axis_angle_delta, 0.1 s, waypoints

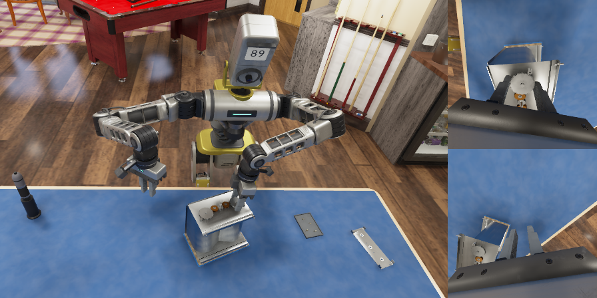R 406 -350 1022, 0 1 -100, -60 -80 -1, 22. L 413 -56 956, 1 -14 -99, 100 1 1, 48. Base. Camera 1084 -290 1759, -75 18 -63, 15 98 11

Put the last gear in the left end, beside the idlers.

right position: 0.0 0.1 0.0
left position: 0.0 0.1 -0.3; rotation: 0.96 0.28 -0.09 0.2; gripper: 3.8
base: 0.0 0.0 0.0
